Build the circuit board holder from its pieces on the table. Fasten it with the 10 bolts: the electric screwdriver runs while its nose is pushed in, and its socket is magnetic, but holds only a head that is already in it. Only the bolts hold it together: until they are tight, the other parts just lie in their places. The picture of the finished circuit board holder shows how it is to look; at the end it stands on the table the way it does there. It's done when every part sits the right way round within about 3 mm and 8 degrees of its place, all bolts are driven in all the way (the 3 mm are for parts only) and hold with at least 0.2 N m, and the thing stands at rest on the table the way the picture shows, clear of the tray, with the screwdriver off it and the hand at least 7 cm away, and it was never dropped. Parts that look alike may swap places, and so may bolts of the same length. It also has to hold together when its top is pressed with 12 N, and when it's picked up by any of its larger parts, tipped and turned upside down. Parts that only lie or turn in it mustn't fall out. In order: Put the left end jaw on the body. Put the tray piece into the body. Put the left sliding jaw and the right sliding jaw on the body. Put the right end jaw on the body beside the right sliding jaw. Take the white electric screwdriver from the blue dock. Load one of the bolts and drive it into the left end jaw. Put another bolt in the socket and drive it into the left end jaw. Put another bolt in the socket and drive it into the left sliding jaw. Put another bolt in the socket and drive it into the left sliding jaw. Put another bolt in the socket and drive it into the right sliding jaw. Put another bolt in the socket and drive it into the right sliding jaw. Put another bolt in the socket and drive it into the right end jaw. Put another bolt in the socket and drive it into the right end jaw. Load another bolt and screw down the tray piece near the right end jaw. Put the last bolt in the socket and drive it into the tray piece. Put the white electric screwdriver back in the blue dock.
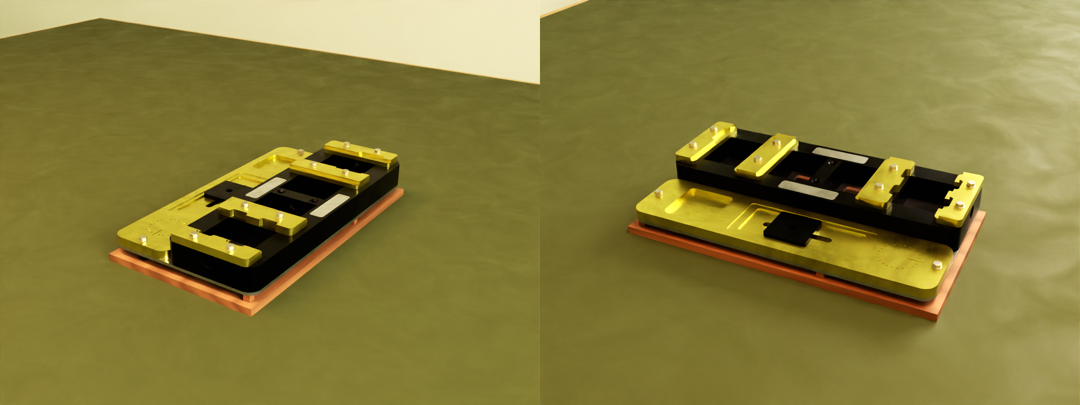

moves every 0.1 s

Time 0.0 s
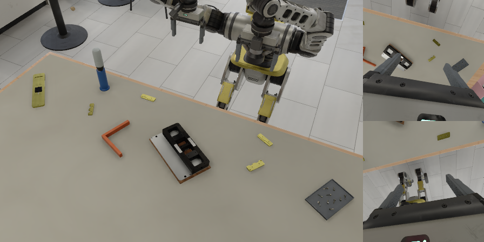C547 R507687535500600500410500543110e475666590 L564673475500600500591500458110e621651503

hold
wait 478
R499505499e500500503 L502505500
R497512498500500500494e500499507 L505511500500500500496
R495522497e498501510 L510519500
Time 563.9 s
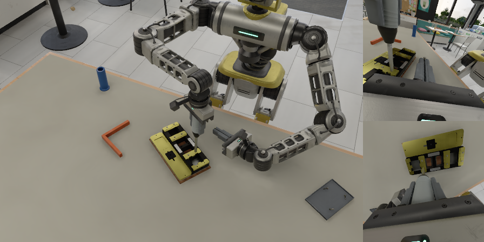C547 R516718441500600500444500583038e470665496 L533733454431512571571500570001e634715449

L500500500
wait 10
R500505500
R500503500
R500499500
R500494500
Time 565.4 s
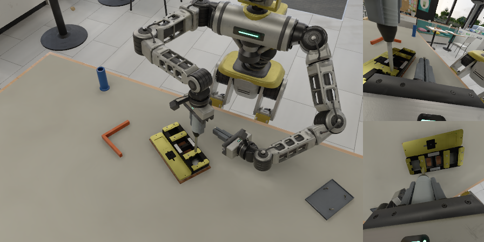C547 R516717441500600500444500583038e470665496 L533733454431512571571500570001e634715449

R502486501
R504475503
R507465505
R510460507
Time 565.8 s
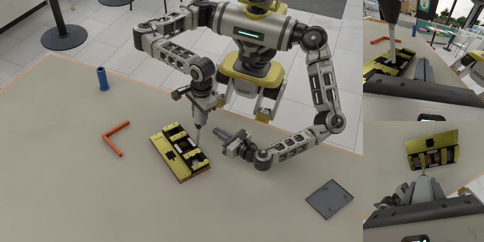C547 R518705442500600500444500583038e470660496 L533733454431512571571500570001e634715449

R515459511
R522463515
R525472517
R526483518
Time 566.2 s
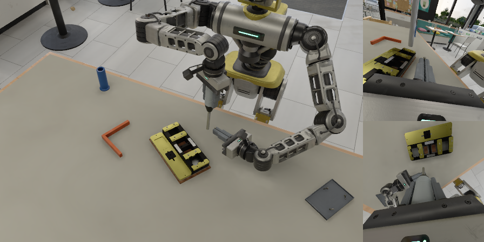C547 R528691449500600500444500583038e473652495 L533733454431512571571500570001e634715449

R522491516
R517496512
R510499507
R504499503
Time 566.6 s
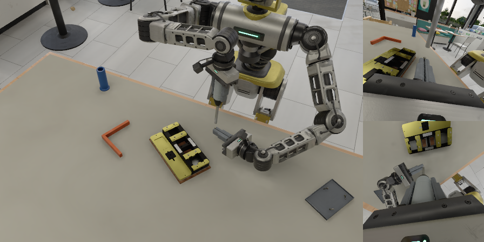C547 R534690454500600500444500583038e475650494 L533733454431512571571500570001e634715449

hold
hold
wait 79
R500501500
R500503500
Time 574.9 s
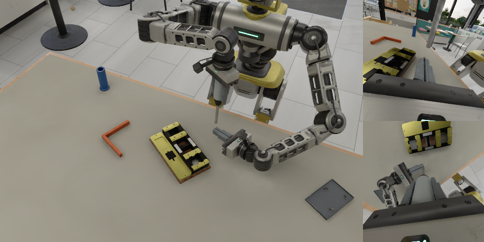C547 R534690454500600500444500583038e475650494 L533733454431512571571500570001e634715449

R500506500
R499508500
R499509499
R500508499
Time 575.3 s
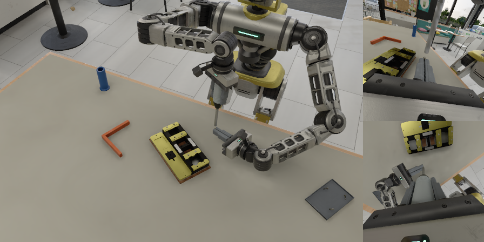C547 R533694454500600500444500583038e475652494 L533733454431512571571500570001e634715449

R501506500
R500504500
R500503500
R500503500
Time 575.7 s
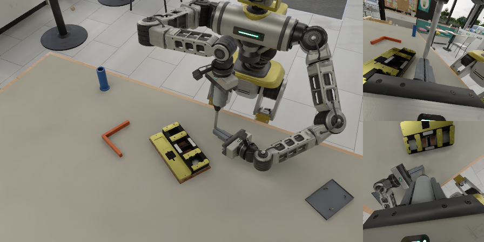C547 R534697453500600500444500583038e475654494 L533734454431513571571500570001e634715449

R500503501 L500499500
R500504501
R500505500
R500505500
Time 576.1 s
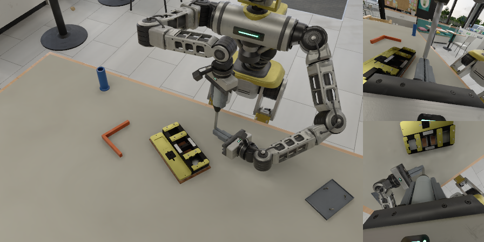C547 R534698454500600500444500583038e474654494 L533734454431513571571500570002e634715448

hold
R500504501
R500504500
hold
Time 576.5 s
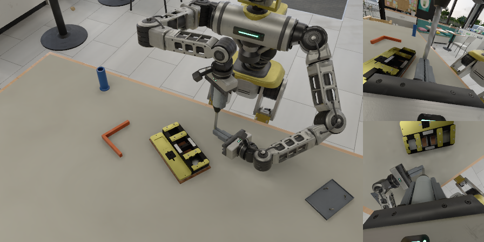C547 R534698454500600500444500583038e474655494 L533734454431513571571500570001e634715448

hold
R500502500
R500501500
R500500500
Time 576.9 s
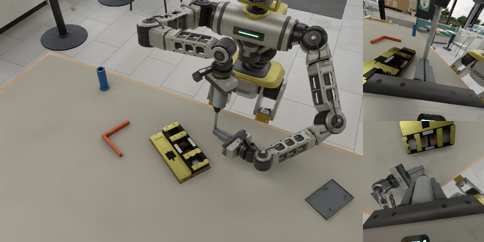C547 R534698454500600500444500583038e474655494 L533734454431513571572500570002e634715448

R500500500
R500500500
hold
hold
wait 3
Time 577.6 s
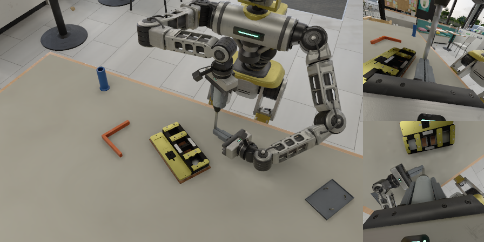C547 R534698454500600500444500583038e474654494 L533734454431513571571500570001e634715448

hold
hold
hold
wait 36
L500499500500500501514
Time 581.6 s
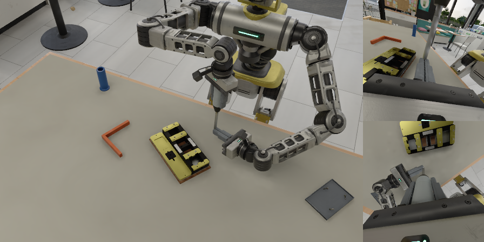C547 R534698454500600500444500583038e474654494 L533734454431513571571500570001e634715448

L500499500500500501509
hold
hold
L501501500
R500497500 L502502499
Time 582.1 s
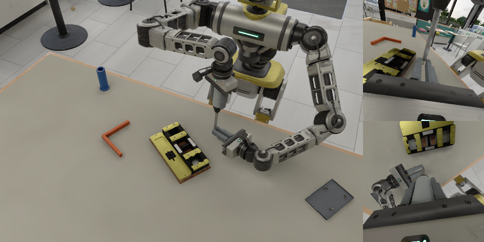C547 R534698454500600500444500583038e474655494 L533733454431512571571500570010e634715449

R500495500 L504502496
R500492500 L507501494500500499500
R499490499 L511501490500500498500
R497491495 L516502486499500496500
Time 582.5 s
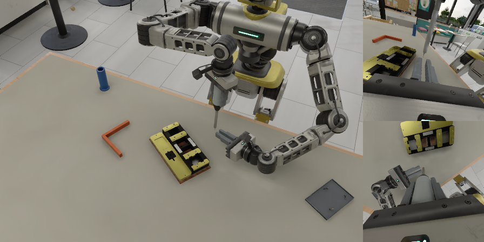C547 R533695453500600500444500583038e475653494 L537734450431514571571499570010e636714448

R493496488 L522504482497499492500
R489502479 L529506478495498487500
R485508471 L536506475494498483500e523475491
R481513464 L541507472494497481500
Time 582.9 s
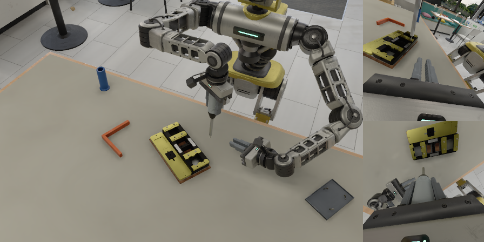C547 R528698443500600500444500583038e476654492 L551736440434533567568489573010e644707445

R479516461 L543507470493496480500
R478518462 L543508470493496479500
R481517467 L543507470492495480500
R485516474 L544507470491494480500
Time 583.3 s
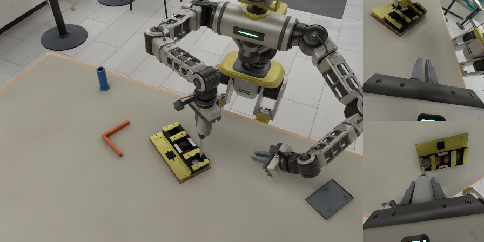C547 R519706427500600500444500583038e481659488 L571740427443560557557478579010e653696444

R490512483 L545506470491494480500
R495508492 L544506469491493481500
R498504497 L544506469491492481500
R499501499 L546506469490491481500
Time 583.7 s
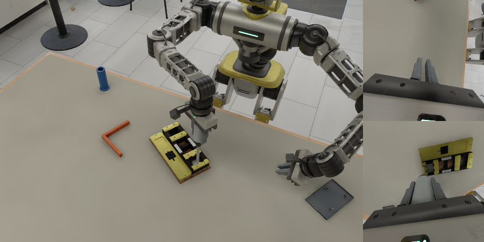C547 R517709423500600500444500583038e483661487 L591742414459581542540474588010e659688445

L546505468490491482500
L545504469489491483500
L544503469489491483500
L544503468488490484500
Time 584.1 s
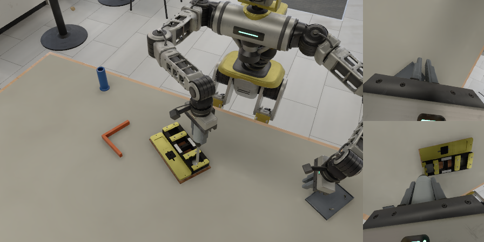C547 R517709423500600500444500583038e483661487 L611744400477595523520481596010e664683446

L543506469488490484500e507490502
L540510472488490485500
L533513476489491488500
R501498500 L524515484491494491500
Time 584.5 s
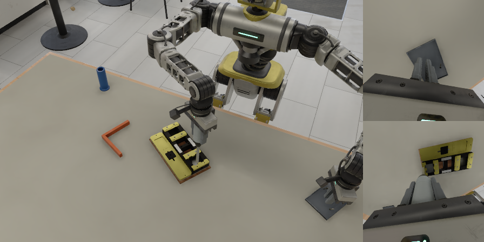C547 R517709423500600500444500583038e483661487 L627749389495600505504495600010e666681447

L516515490494496493500
L508512495497498496500
L502508498498499499500
hold
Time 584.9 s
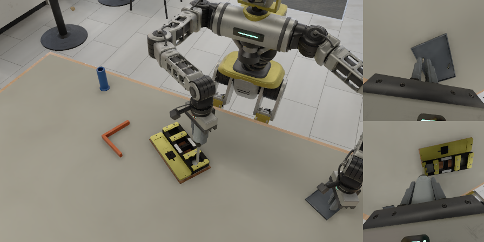C547 R517709423500600500444500583038e483661487 L630753387500600500500500600010e666682447

L500500501500500500500
hold
hold
hold
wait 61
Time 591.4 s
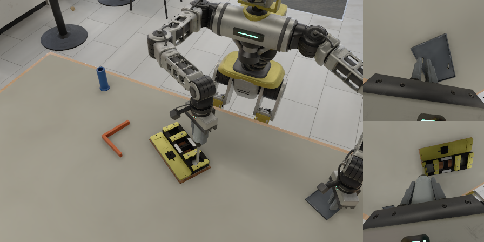C547 R517709423500600500444500583038e483661487 L630753387500600500501500600010e666682447

hold
hold
hold
hold
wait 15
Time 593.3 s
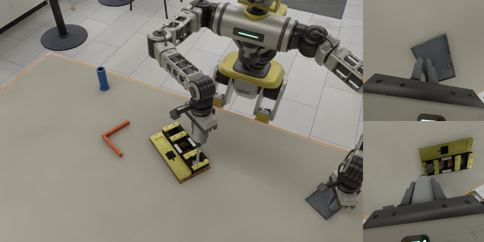C547 R517709423500600500444500583038e483661487 L630753387500600500501500600010e666682447

hold
hold
hold
hold
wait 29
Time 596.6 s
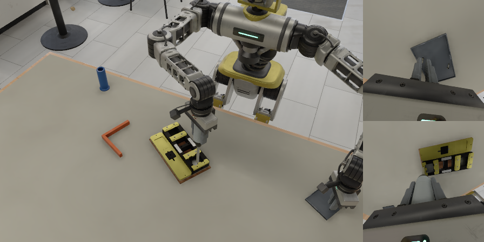C547 R517709423500600500444500583038e483661487 L630753387500600500501500600010e666682447

hold
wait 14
R500500500
R500502500
R500504501
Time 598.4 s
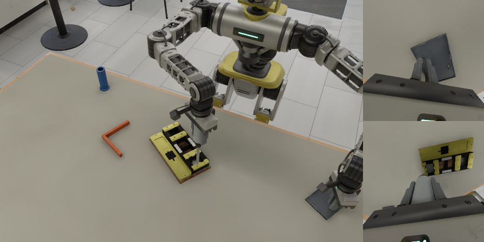C547 R517710423500600500444500583038e483662487 L630753387500600500501500600010e666682447

R500505501
R500505500
R500504500
R501503500
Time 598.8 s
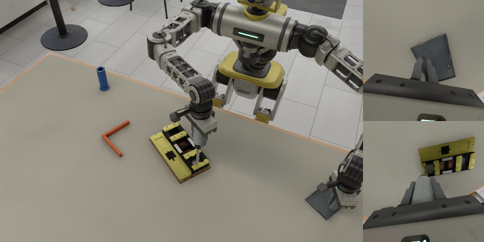C547 R517713423500600500444500583038e483663487 L630753387500600500501500600010e666682447

R501502500
R500501500
R500501500
R500501501
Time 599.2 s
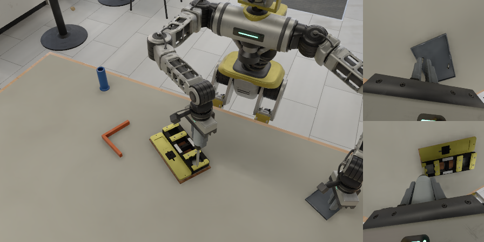C547 R517714423500600500444500583038e483664487 L630753387500600500501500600010e666682447

hold
R500499500
hold
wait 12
R500501500
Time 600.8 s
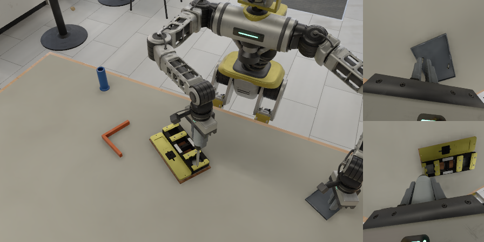C547 R517714423500600500444500583038e483664487 L630753387500600500501500600010e666682447

R500504500
R500506500
R500506500
R500507500
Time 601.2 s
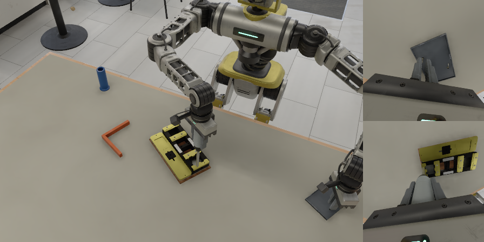C547 R517716424500600500444500583038e483665487 L630753387500600500501500600010e666682447

R500507500
hold
hold
hold
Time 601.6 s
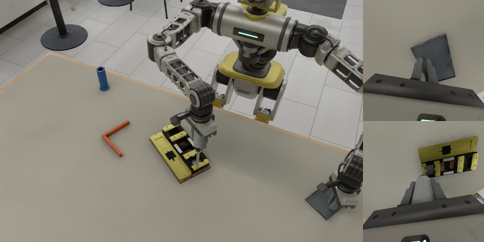C547 R517716424500600500444500583038e483665487 L630753387500600500501500600010e666682447

hold
hold
R500506500
R500507500
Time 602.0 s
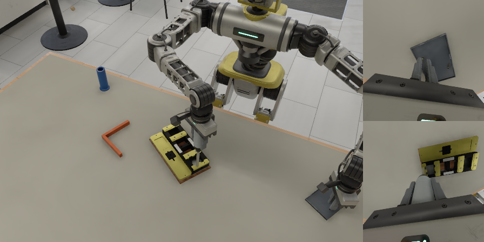C547 R517717424500600500444500583038e483665487 L630753387500600500501500600010e666682447

hold
L499501499500501500500
R500507500 L499503499500503500500
L499506500500504500500
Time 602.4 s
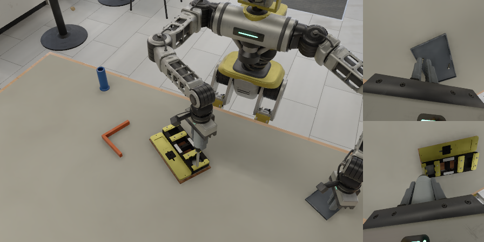C547 R517717424500600500444500583038e483665487 L630754387500600500503500600010e666682447

R500507500 L499507500500505500500
L499508499500505500500
R499508500 L499508499500504500500
L499507500
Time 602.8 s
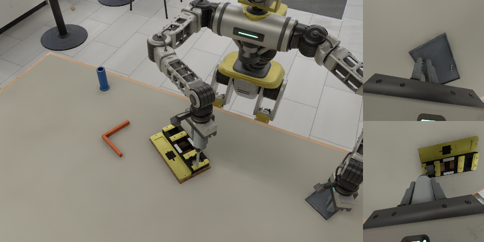C547 R517717424500600500444500583038e483665487 L630757387500600500510500600010e665683447

L500505500500501500500
R500507500 L500504499
L500503499
R500508500 L499502500
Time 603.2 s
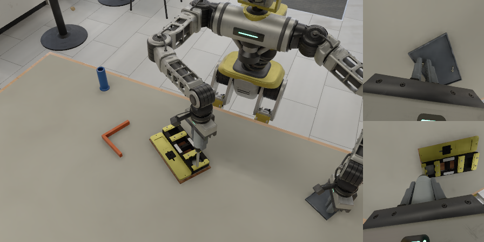C547 R517717424500600500444500583038e483665487 L630759387500600500510500599010e665684447

L500502500
hold
hold
L499500499500500500490
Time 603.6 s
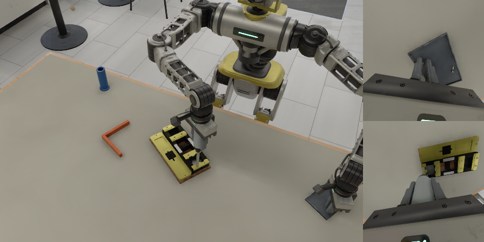C547 R517717424500600500444500583038e483665487 L630759387500600500510500599010e665684447

hold
hold
hold
hold
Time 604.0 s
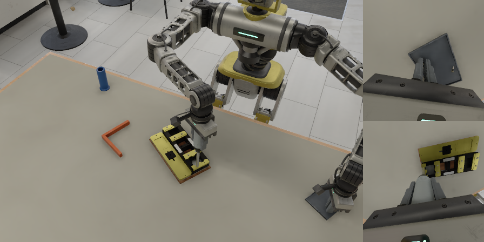C547 R517717424500600500444500583038e483666487 L630759387500600500510500599006e664684447

L498500500
R500508500 L496501500
L494501501
L493501501
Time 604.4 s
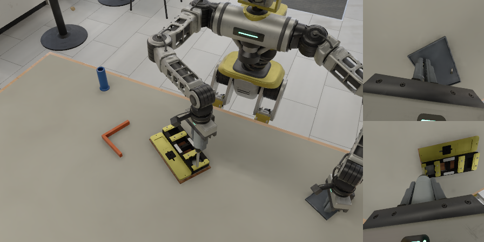C547 R517718424500600500444500583038e483666487 L628759387500600500510500599006e664684446

L493501501
L494500500
L496500500
L498500500500500500515
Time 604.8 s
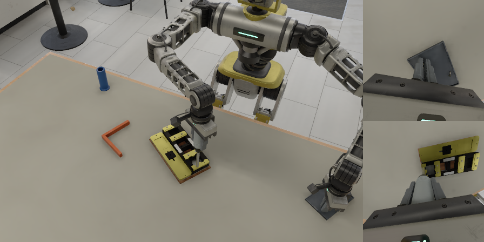C547 R517718424500600500444500583038e483666487 L626759388500600500510500599006e663685446

L500501499500500500504
R500508500 L500501499
L502501500
L504500500
